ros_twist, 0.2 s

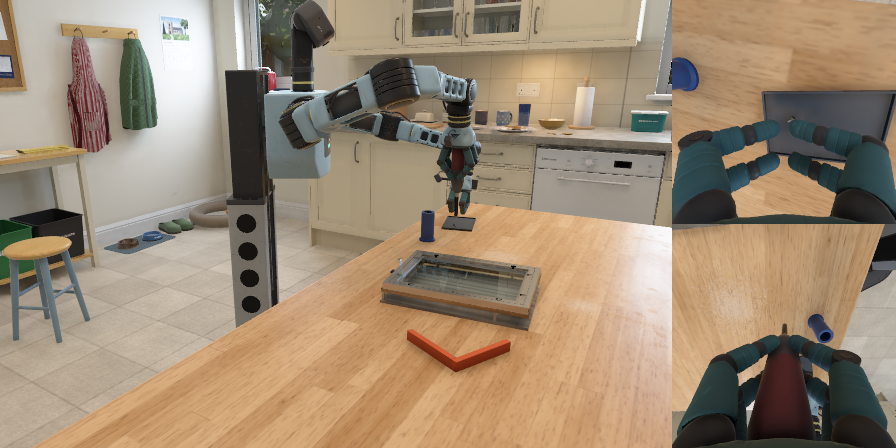R 480 -113 221, 5 14 -99, -88 48 2, 7, tips 19 -12 129, 19 12 129, -19 12 129, -19 -12 129. L 530 115 40, -14 -18 -97, 34 92 -22, 7, tips 19 12 109, 19 -12 109, -19 -12 109, -19 12 109. Base. Camera 198 -1501 485, -4 96 -28, 100 3 -1

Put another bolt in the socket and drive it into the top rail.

right_twist: {linear: {x: 0.028, y: -0.217, z: -0.019}, angular: {x: -0.12, y: -0.02, z: 0.37}}
right_gripper: {position: 0.000}
right_thumb: {thumb_x: 0.000, thumb_y: 0.000, thumb_z: 0.000}
right_index: {index_x: 0.000, index_y: 0.000, index_z: 0.000}
right_middle: {middle_x: 0.000, middle_y: 0.000, middle_z: 0.000}
right_ring: {ring_x: 0.000, ring_y: 0.000, ring_z: 0.000}
left_twist: {linear: {x: 0.031, y: -0.024, z: -0.045}, angular: {x: 0.39, y: -0.44, z: -0.78}}
left_gripper: {position: 0.008}
left_thumb: {thumb_x: 0.000, thumb_y: 0.000, thumb_z: 0.000}
left_index: {index_x: 0.000, index_y: 0.000, index_z: 0.000}
left_middle: {middle_x: 0.000, middle_y: 0.000, middle_z: 0.000}
left_ring: {ring_x: 0.000, ring_y: 0.000, ring_z: 0.000}
cmd_vel: {linear: {x: 0.000, y: 0.000}, angular: {z: 0.00}}
